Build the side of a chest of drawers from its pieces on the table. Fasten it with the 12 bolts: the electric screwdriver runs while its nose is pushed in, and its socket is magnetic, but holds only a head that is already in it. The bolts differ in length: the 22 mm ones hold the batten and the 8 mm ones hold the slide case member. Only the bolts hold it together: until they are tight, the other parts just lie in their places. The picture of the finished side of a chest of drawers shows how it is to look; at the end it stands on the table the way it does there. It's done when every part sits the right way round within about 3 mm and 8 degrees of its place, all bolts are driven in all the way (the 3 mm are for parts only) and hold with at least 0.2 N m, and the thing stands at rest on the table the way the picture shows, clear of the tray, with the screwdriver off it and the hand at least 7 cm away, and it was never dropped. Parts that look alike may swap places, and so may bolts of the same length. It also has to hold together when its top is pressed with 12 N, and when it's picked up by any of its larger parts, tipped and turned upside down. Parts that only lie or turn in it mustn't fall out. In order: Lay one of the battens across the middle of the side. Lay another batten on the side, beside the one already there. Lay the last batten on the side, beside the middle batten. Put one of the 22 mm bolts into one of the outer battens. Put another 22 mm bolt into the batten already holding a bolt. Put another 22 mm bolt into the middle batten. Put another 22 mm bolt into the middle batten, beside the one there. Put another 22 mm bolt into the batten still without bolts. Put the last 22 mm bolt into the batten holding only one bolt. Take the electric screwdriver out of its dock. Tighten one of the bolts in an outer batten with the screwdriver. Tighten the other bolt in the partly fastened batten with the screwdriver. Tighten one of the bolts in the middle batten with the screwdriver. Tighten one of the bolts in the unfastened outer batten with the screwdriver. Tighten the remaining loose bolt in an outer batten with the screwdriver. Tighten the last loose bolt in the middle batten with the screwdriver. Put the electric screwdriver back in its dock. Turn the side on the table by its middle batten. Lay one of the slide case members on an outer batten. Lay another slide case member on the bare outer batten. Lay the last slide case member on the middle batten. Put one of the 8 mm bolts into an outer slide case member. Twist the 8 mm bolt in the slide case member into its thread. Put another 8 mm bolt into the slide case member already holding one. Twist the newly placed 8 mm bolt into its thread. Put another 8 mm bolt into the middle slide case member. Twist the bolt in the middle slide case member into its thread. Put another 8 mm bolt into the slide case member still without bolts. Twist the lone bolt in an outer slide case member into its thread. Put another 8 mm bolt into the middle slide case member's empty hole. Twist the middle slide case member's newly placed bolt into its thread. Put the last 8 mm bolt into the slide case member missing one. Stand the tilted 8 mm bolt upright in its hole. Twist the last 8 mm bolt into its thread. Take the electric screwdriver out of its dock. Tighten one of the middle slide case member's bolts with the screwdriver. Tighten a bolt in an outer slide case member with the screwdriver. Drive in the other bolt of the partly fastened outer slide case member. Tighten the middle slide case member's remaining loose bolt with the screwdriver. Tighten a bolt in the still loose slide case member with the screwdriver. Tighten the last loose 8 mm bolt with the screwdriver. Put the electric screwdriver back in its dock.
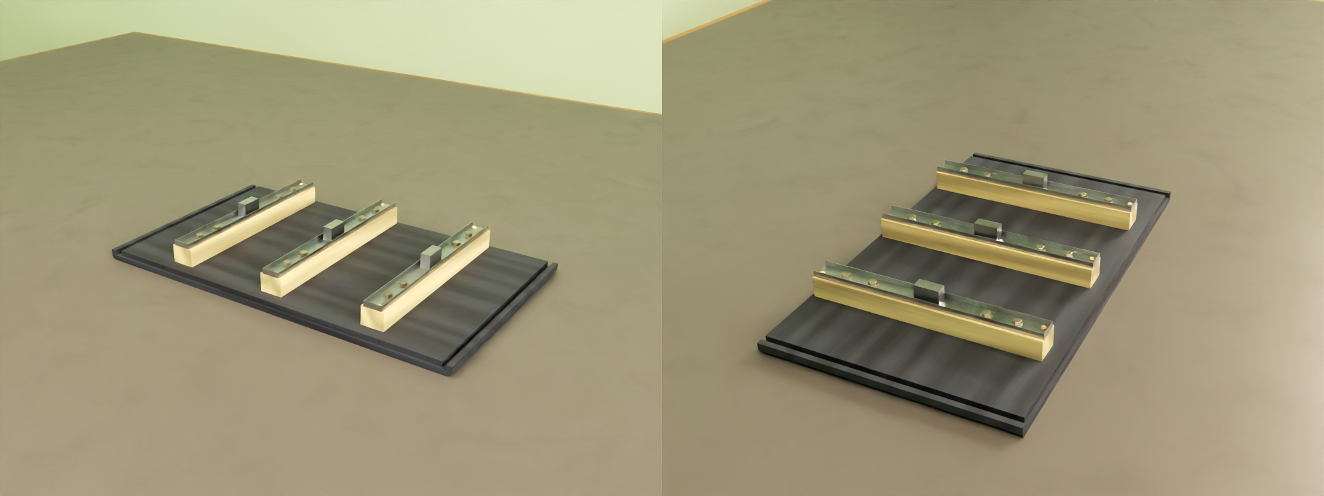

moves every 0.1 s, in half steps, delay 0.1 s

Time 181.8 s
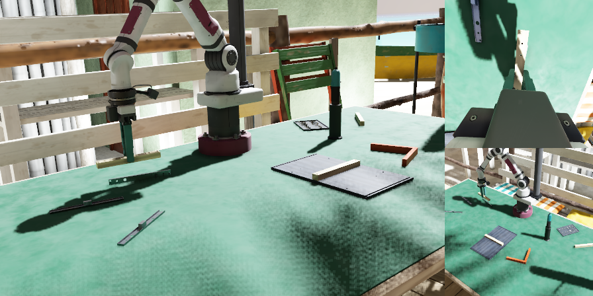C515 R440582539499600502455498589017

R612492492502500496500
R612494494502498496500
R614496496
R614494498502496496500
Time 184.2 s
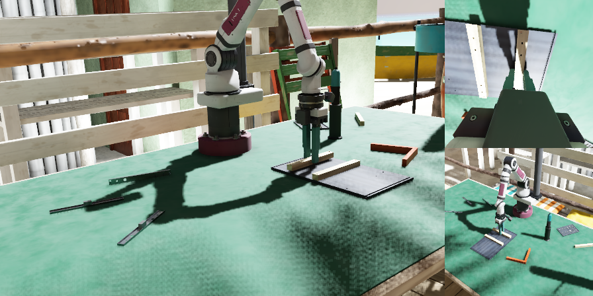C515 R557593552500600500438500579017

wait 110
R500502500
R500504500
R500506500500502502500
R500506500
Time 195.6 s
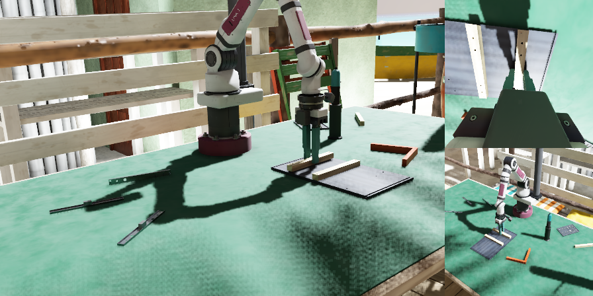C515 R557594552500600500438500579017

R500506500
hold
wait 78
R500500500500500500521
hold
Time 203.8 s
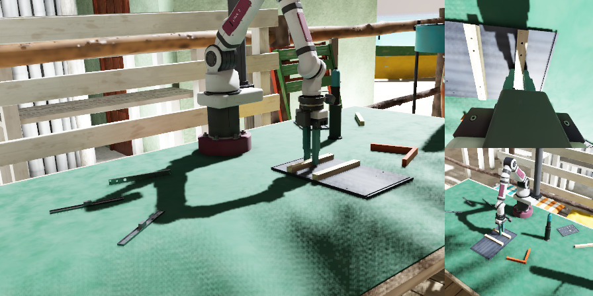C515 R557595552499600500439500579017

hold
hold
hold
hold
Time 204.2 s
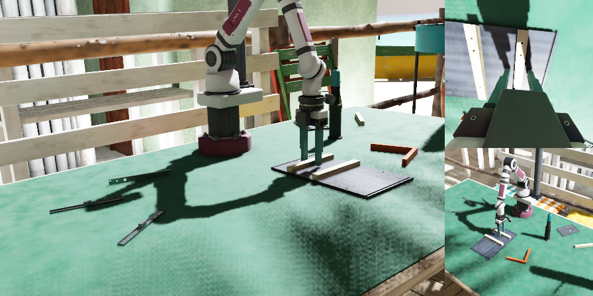C515 R557595552499600500439500579038

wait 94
R500490500
R502474502
R521462510500496498500
R548456519500492496500
R573462528501490494500
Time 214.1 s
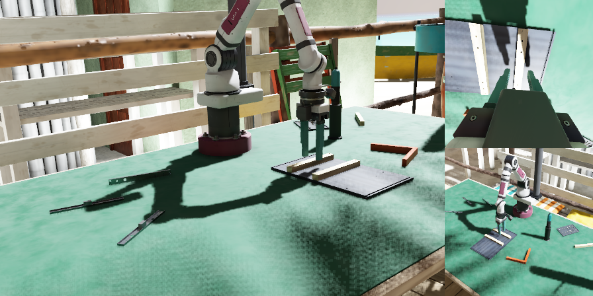C515 R559590553500600500438500578038

R589472539503488492500
R598482548503486490500
R598486554503486490500
R595488560505486489500
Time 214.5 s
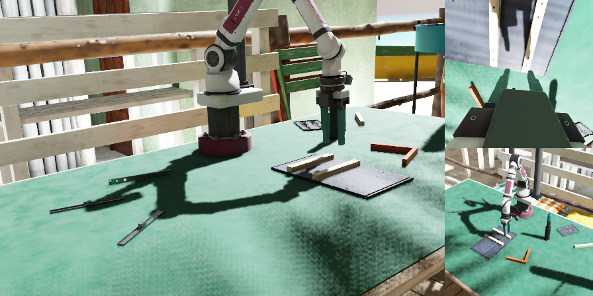C515 R576583561505600500431503573038

R591490565507486489500
R586492569507484489500
R582492572507484491500
R581492580509486491500
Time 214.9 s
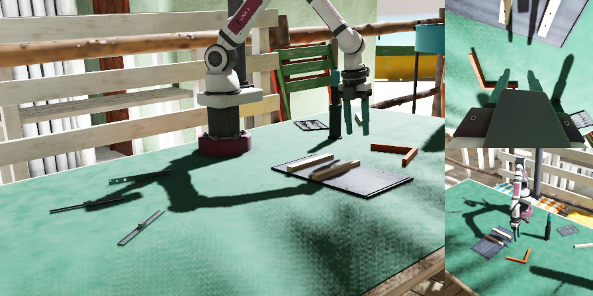C515 R595581574510599504424505565038

R578492588509486491500
R572494593509486493500
R564496594509486493500
R557498597509486493500
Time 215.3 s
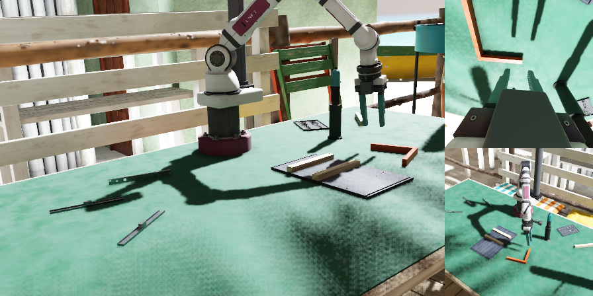C515 R612579592514599510418505557038

R553500601512484495500
R549504601512484495500
R545506602510486495500
R538508607510486497500
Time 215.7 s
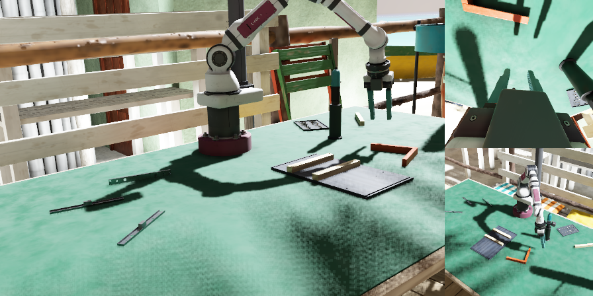C515 R623579613515597518412505548038

R532510611512486497500
R524508612512486497500
R518506611512484497500
R512508613512484497500
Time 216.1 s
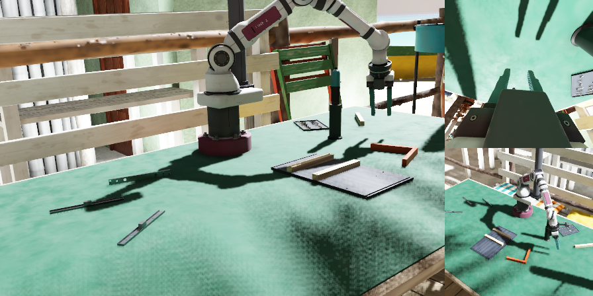C515 R630581636514596525408503539038

R510508614512486497500
R506508614512486499500
R500510615512484499500
R494510613512484499500
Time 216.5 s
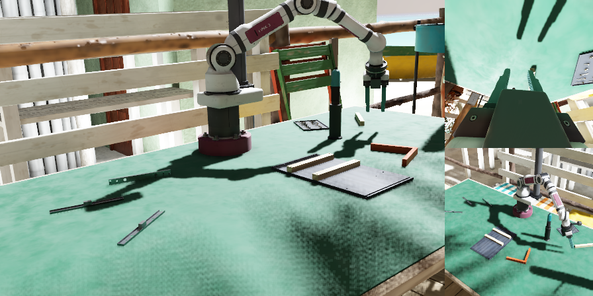C515 R632582657512594532405502530038

R492510610512486499500
R490512596510488499500
R492514579508490499500
R496520553506492499500
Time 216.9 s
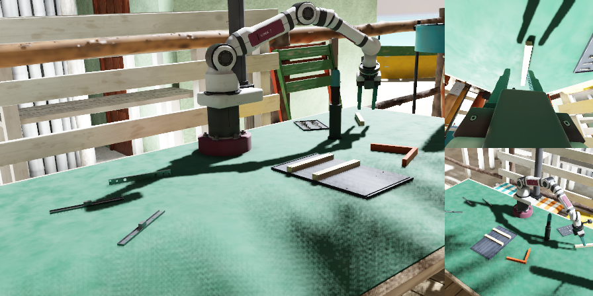C515 R630584682508591540402500518038

R497526526
R501520508
R500510500
hold
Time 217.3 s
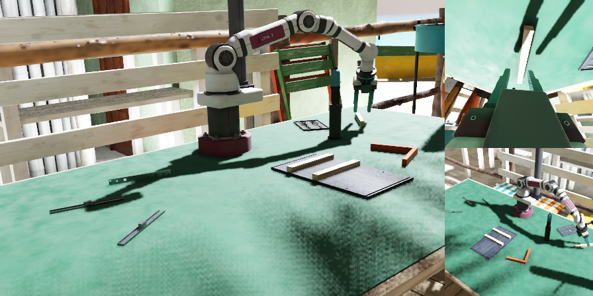C515 R630589689506590542401500515038

R502500500
hold
R500500500
hold
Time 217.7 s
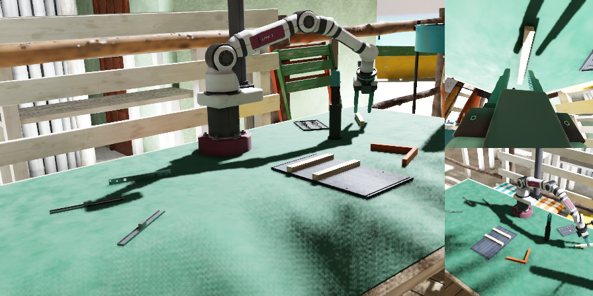C515 R630589689506590543401500515038

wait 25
R500510500
R500520498
R498524500
R498522500
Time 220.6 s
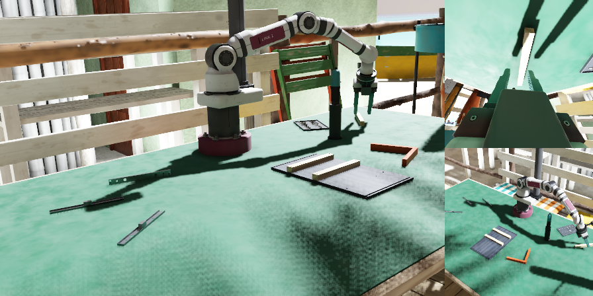C515 R630590689506590543401500515038

R506510499
R514498497
R516494496
R516492498
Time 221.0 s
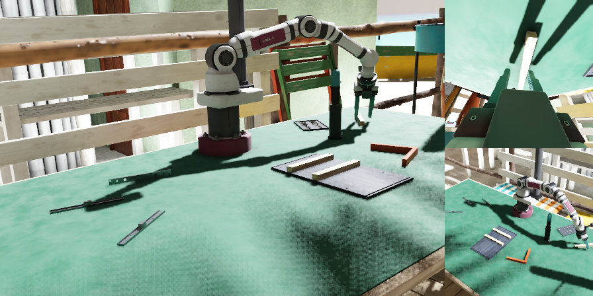C515 R630594689506590543401500515039

R516494498
R516496496
R512498497
hold
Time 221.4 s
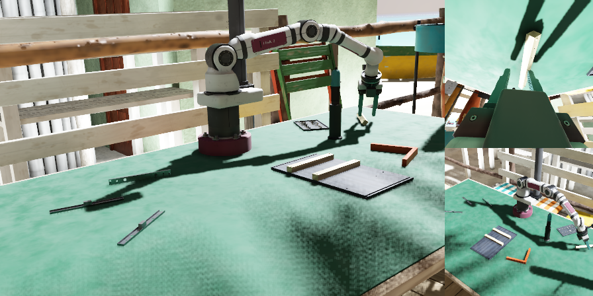C515 R634592688506590543401500515038

hold
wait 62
R500500500500500500503
R498502502498500500500
R494506505492500501496
